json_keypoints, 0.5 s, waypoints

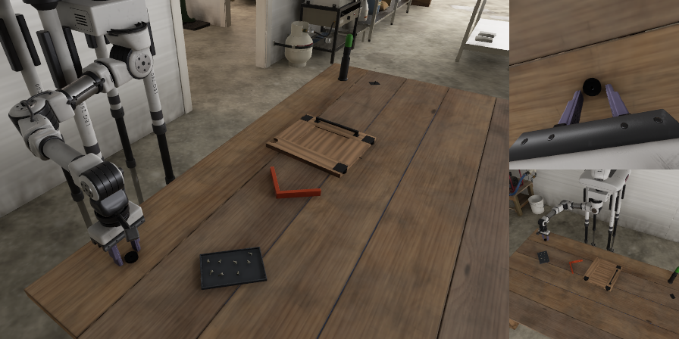R 629 -419 12, 0 0 -100, 0 -100 0, 42. Base. Camera 1182 -702 672, -44 67 -60, 83 55 0
{"arm": {"points": [628.5, -419.8, 132.2, 628.8, -388.2, 12.2, 628.7, -450.7, 12.1]}, "base": [0.0, 0.0, 0.000]}

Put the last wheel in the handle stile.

{"arm": {"points": [628.6, -419.6, 132.1, 628.9, -391.1, 12.2, 628.8, -447.6, 12.1]}, "base": [0.0, 0.2, 0.000]}
